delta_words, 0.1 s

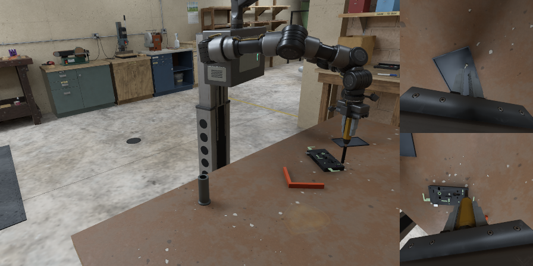R 580 442 999, 2 100 1, 35 0 -94, 28. L 729 581 1285, 0 100 0, 46 0 89, 12. Base. Camera 624, -2 39 92, 100 5 0

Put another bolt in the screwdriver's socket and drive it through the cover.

R down 3 close 28 L right 0 B500500500
